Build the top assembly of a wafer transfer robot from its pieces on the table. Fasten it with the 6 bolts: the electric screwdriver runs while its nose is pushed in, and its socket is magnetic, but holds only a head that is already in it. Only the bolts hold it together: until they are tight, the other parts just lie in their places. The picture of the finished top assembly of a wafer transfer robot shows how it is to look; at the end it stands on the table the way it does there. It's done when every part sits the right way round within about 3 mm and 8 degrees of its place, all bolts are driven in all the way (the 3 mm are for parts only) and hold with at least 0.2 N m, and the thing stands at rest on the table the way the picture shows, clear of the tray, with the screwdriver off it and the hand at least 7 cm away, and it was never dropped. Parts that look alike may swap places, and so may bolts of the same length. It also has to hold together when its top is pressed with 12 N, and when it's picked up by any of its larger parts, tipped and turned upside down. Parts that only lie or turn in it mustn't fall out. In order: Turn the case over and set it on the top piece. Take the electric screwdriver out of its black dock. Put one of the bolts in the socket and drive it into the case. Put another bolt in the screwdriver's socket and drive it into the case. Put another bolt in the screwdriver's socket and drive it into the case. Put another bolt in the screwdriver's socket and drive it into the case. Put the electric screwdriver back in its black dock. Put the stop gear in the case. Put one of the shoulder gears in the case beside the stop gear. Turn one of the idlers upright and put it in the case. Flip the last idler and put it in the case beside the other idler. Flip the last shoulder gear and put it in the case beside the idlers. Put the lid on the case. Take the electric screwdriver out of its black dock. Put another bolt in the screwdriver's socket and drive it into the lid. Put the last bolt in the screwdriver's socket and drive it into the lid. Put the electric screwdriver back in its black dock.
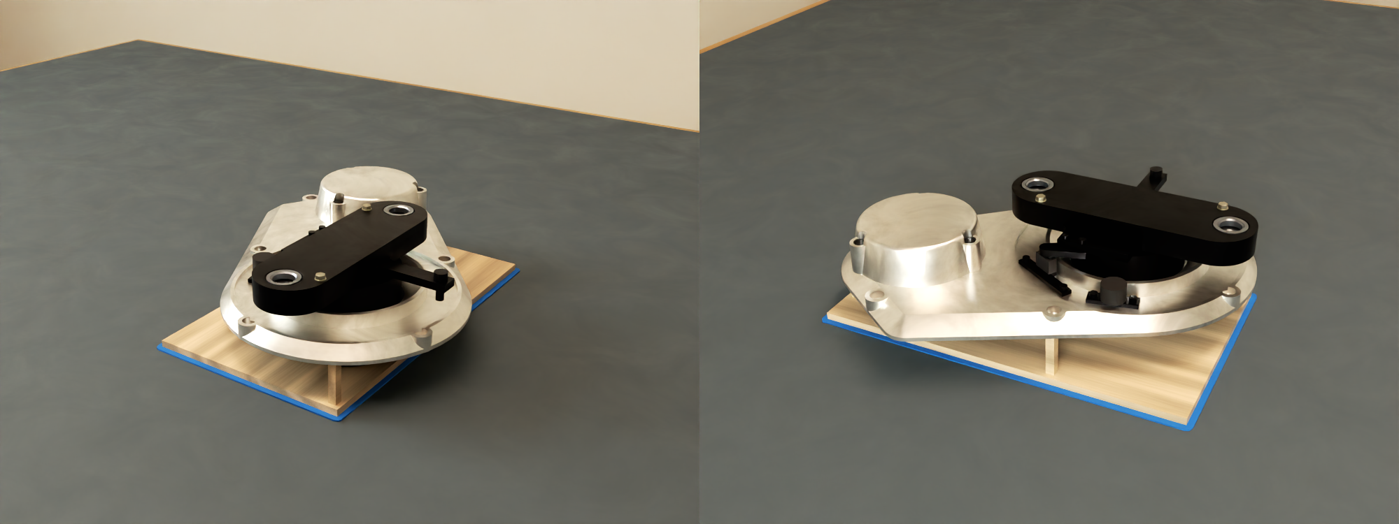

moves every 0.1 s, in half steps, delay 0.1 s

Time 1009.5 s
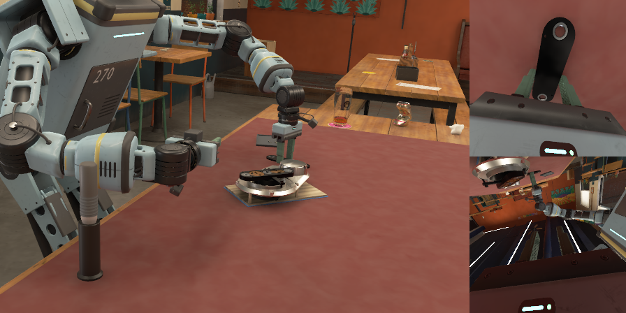C517 R488586565532500595405500532035e394580516 L546633685500600501439501421048e500539732

L499474497500502500500
L490460484500514500500
L475452468500528500500
L464452447500542500500e504468491
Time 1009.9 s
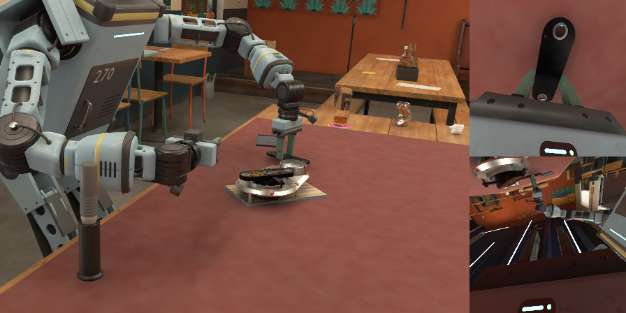C517 R488586565532500595405500532035e394580516 L545628683500600501436501423048e500536733

L454460433502552501500
L449462426502558501500
L450462425499558502500e509478469
L453464424499560502500
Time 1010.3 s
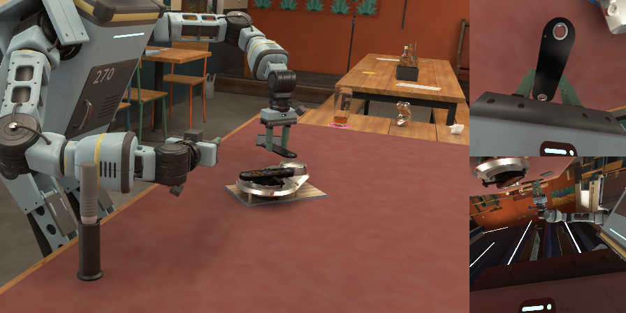C517 R488586565532500595405500532035e394580516 L536618670501600501412501452048e501531730

L458468422499560502500
L465472416500560500500e512488444
L473476414500562500500
L481480411500562500500
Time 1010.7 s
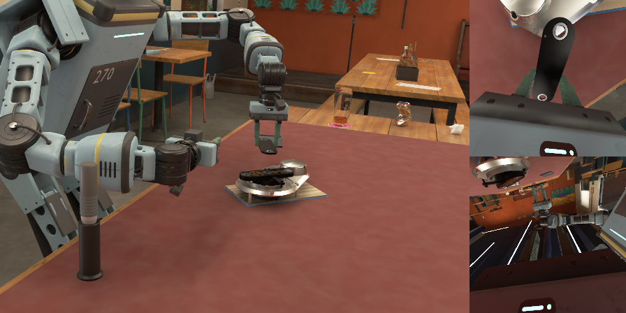C517 R488586565532500595405500532035e394580516 L527611652500600500400500497048e503527719

L489482408499560502500e505500420
L497488405499560502500
L504492404498560499500
L509496404498558499500
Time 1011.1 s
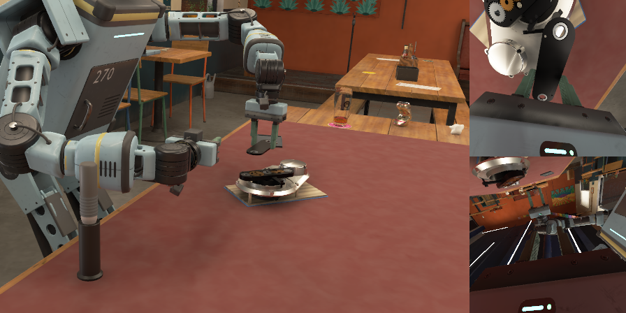C517 R488586565532500595405500532035e394580516 L524607629499600500412499548048e504529697

L514496402498560499500e485516402
L515500405500560500500
L516502408499556497500
L513514433499542497500
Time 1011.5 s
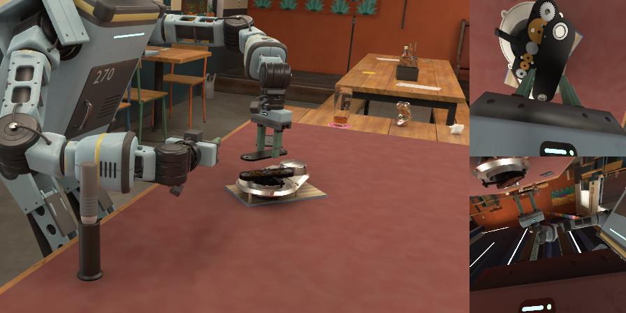C517 R488586565532500595405500532035e394581516 L527607611499600500438499578048e501532680

L507526463498524499500
L504526487
L504520497
L502510501
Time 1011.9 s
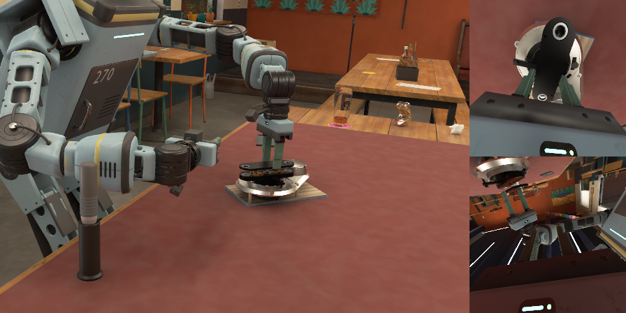C517 R488586565532500595405500532035e394580516 L529612600500600500456500590048e497539668

L500504500
hold
hold
hold
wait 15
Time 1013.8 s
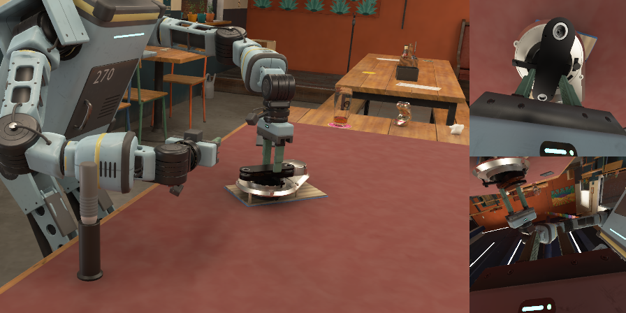C517 R488586565532500595405500532035e394580516 L529613600500600500455500589048e497539668

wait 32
L500500500500502500500
L500502500
L500504500503500499500
hold
L500502500
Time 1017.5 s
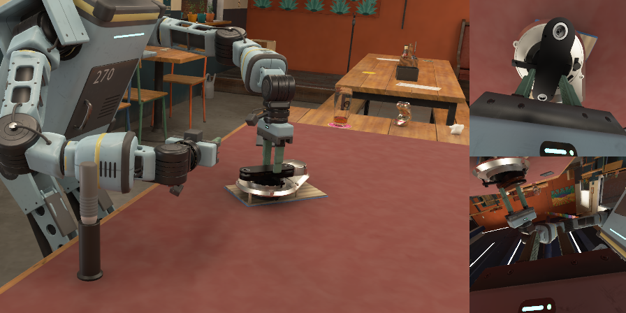C517 R488586565532500595405500532035e394580516 L529613601500600500456500590048e496540668

L502504501
hold
L500502500
L498504499
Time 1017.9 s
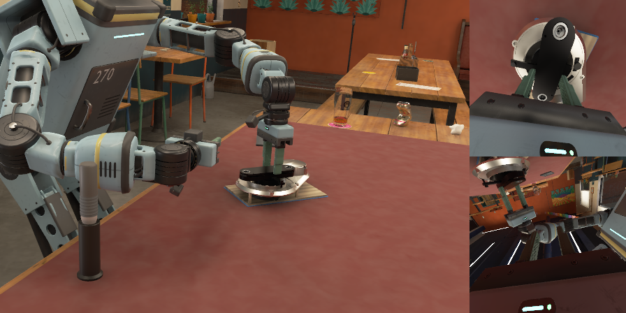C517 R488586565532500595405500532035e394580516 L529614601500600501456500590048e496540668

hold
L500500500
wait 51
L498500499
L498502499
L499504497
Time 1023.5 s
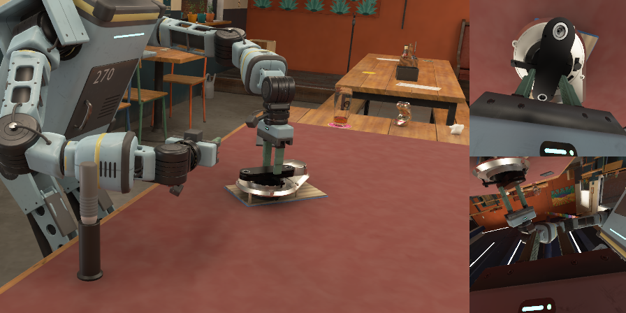C517 R488586565532500595405500532035e394580516 L529614601500600501456499590048e496540668

hold
L500502500
L500502500
L500504500
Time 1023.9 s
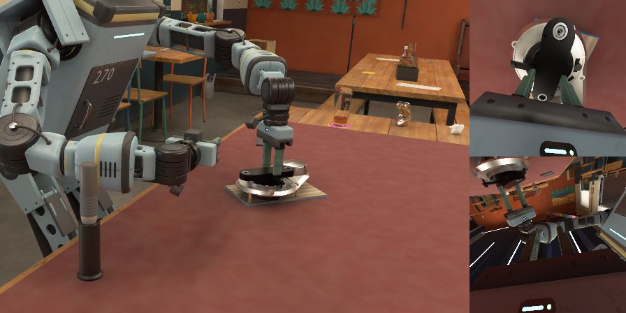C517 R488586565532500595405500532035e394580516 L529615600500600501456499590048e496541667

L499504502
L499504502500500500500
L497504501
hold
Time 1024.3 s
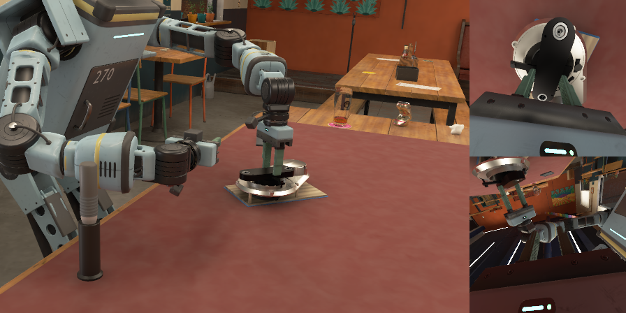C517 R488586565532500595405500532035e394580516 L529615600500600500456500590048e496541668

L498502499
hold
L499504497
hold
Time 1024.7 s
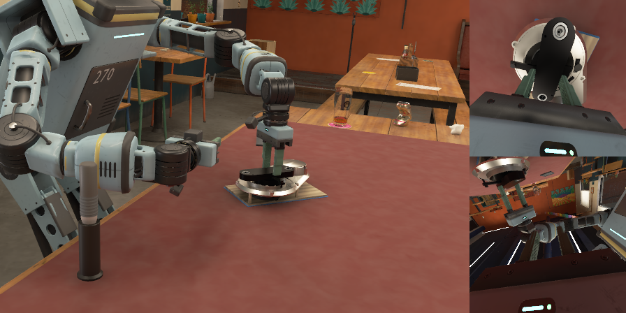C517 R488586565532500595405500532035e394580516 L529615600500600500456500590048e496541667

L501502498
L500502500
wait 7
Le487600514
hold
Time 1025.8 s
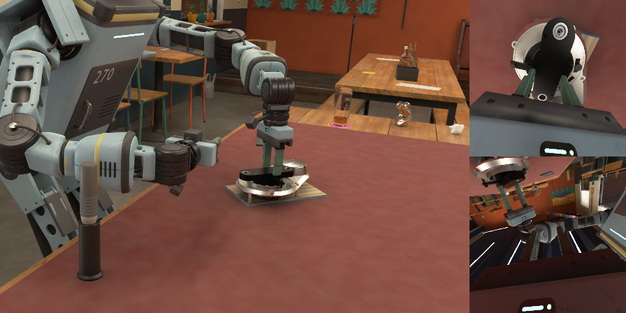C517 R488586565532500595405500532035e394580516 L529615600501600501456500590048e496544668

L500504500
hold
hold
hold
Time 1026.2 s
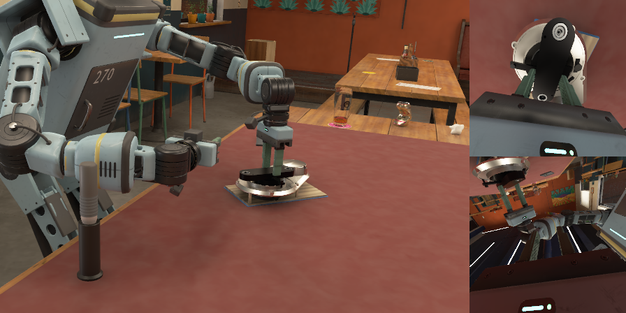C517 R488586565532500595405500532035e393580516 L529615600500600500456500590048e494553669

hold
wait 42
L500504500500500500514
L500504500500500500512
hold
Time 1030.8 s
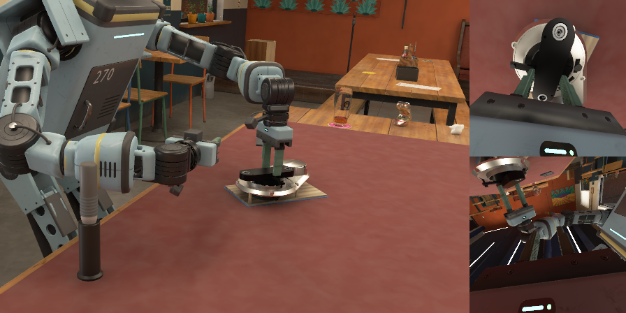C517 R488586565532500595405500532035e394580516 L529615600500600500457500590057e494554669

hold
hold
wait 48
L500494500
L500482500
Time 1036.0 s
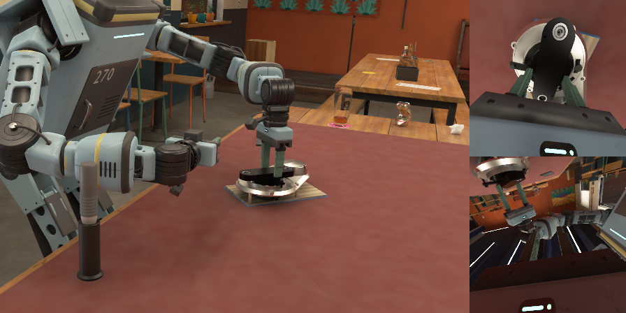C517 R488586565532500595405500532035e394580516 L529615600500600500456500590060e494554669

L500466500
L500450500
L498444499
L498450499
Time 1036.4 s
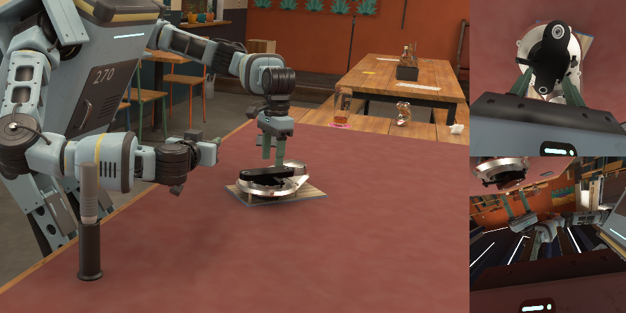C517 R488586565532500595405500532035e394580516 L529607600501600500456500590060e496551670

L500464500
L502482501
hold
hold
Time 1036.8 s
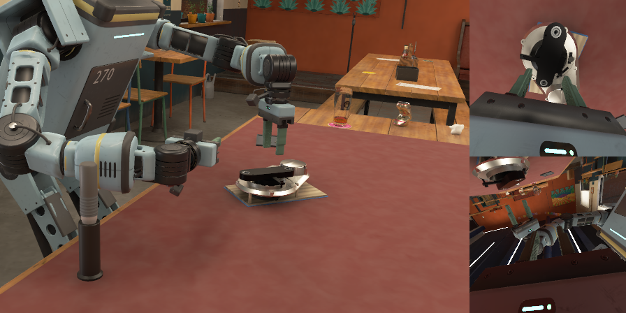C517 R488586565532500595405500532035e394580516 L529600600500600500456500590060e497547670

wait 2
B500501500
B500506500
B500515500
B500523500
L502500505 B500526500
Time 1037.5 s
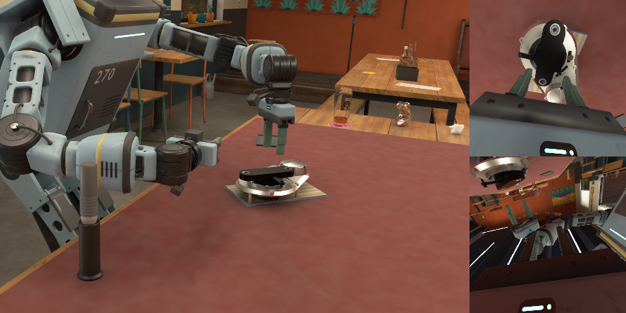C517 R489586569532500595405500532035e395580521 L530600604500600501456500590060e498547676

B500525500
B500521500
B500513500
hold
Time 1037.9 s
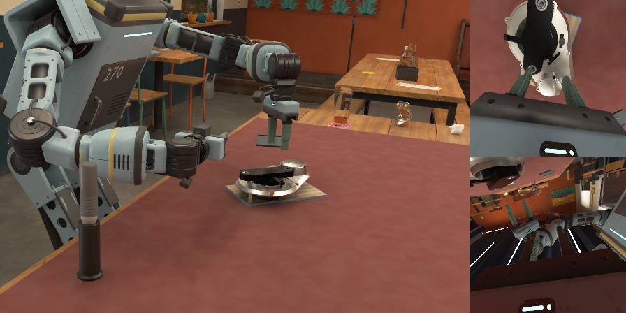C517 R492586579532500595405500532035e398580530 L533600614500600500456500590060e501547685

hold
hold
hold
hold
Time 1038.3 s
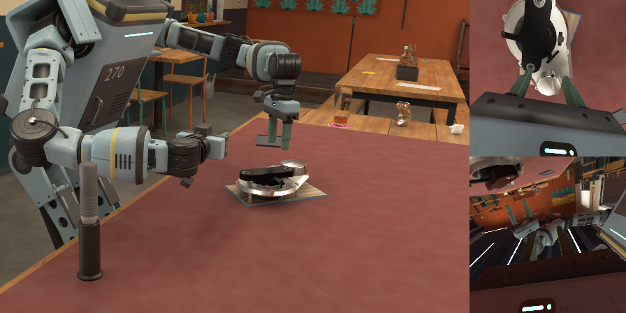C517 R492586579532500595405500532035e398580530 L533600614500600500456500590060e501547684

hold
hold
hold
hold
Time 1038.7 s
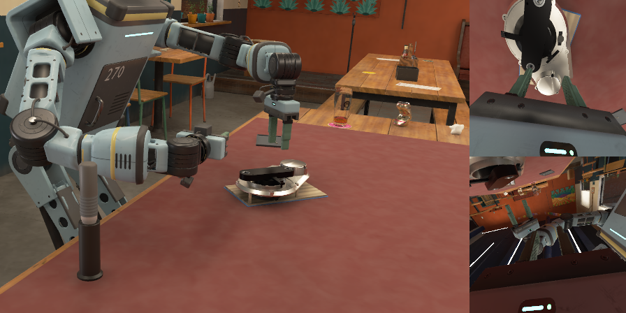C517 R492586579532500595405500532035e398580530 L533600614500600500456500590060e501547684

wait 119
R499500497498500499525 L501500503500498500462
R490494484490500497500 L501500521500492500500
R480488468480500495500 L503502544500484500500
R467482449469498491500 L508502571500474500500
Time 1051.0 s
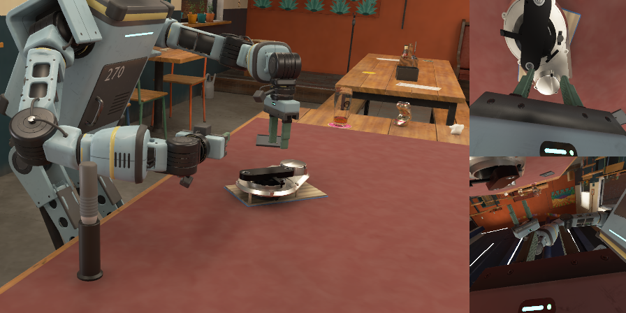C517 R491585578532503595405501532051e397579529 L533600616500600501454500589044e502547686

R457476433459496489500 L510502589500468500500
R453472422452494488500 L508504602500464500500
R454472420452492488500 L508504604499462502500
R455472418454488489500 L508504602499462502500e507508601
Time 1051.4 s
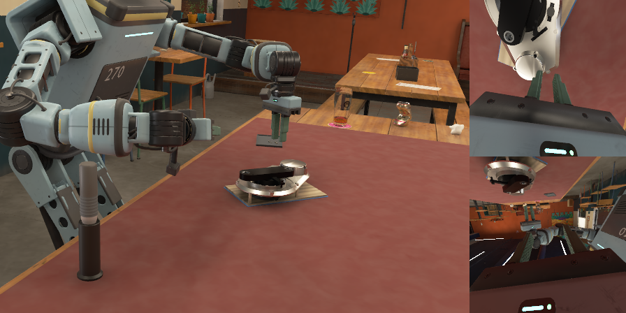C517 R483580564531528591405518527060e389566521 L535601635501600501435500576022e507551706

R454474416453486491500 L508506602500462500500
R451476414453486491500 L508508602500462500500
R449476413453484491500 L511510601501462503500
R450478411454482493500 L511512601501462503500
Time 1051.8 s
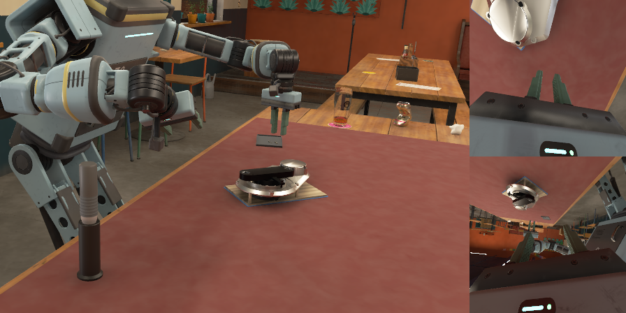C517 R472574545526556578406532509060e383552517 L537602657501600500416501554022e507553728

R450482411455480496500 L511516601500462500500
R448484410455478496500 L511518601500462500500e473498583
R448486410454478498500 L508520602500462500500
R449490409455476501500 L508522602500462500500
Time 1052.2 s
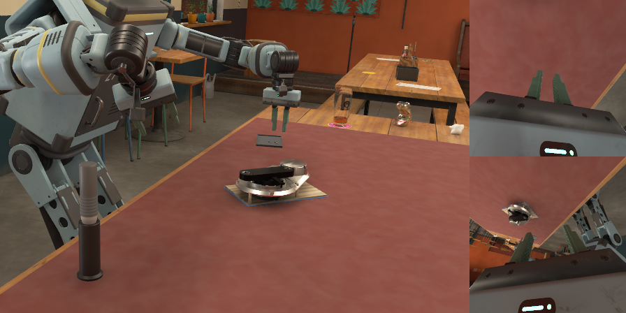C517 R461570525520579558408535483060e379544516 L539605680501600500404501527022e501555747

R447494408457474501500 L507528599502462501500
R449496404456474503500 L509528600502460501500
R447496403457474506500 L510528598500462500500
R447496403458472509500 L509530600500462500500
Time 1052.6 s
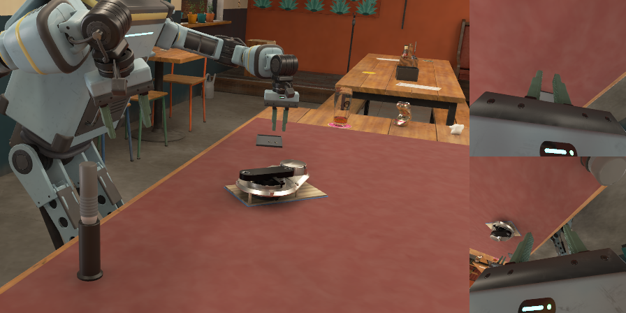C517 R449568505511594532414525456060e376538516 L541611702500600500400500497022e493555763

R450498407460472509500 L510528598500462500500
R461512425467478508500 L510528598500462500500e465486545
R472524448477484507500 L507532595500464500500
R486528473 L506538574500472500500
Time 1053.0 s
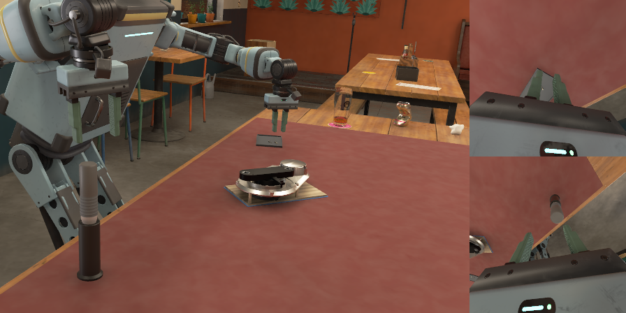C517 R439568485502600505423505436060e372535516 L543617724500600500405500468022e485553774

R495524491 L506542552500480500500
R501516498 L503534526500488500500
R503506499498500499500 L500524509
L500514500
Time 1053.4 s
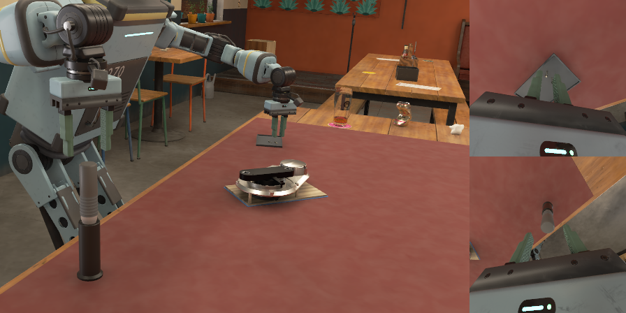C517 R437572482500600500425500433060e370533517 L544626736500600500412500452022e481554777

hold
hold
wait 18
R500502500
R499506502
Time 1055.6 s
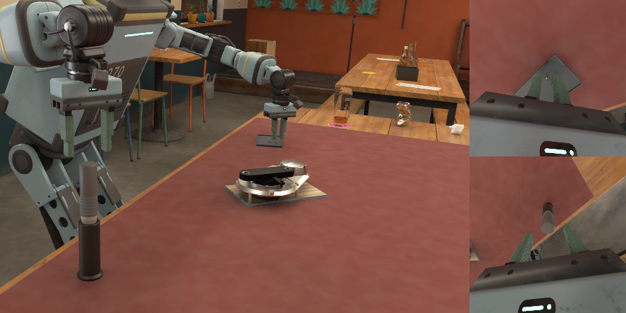C517 R437573482500600500425500433060e370533517 L544627736500600500412500453022e481554777

R499516502
R500532500
R500546500
R500558500
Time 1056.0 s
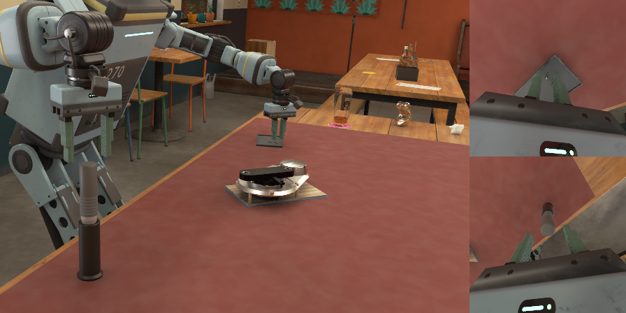C517 R437576482500600500425500434060e369532517 L544627736500600500412500453022e481554777

R500562500
R500558500
R500550500
R500538500
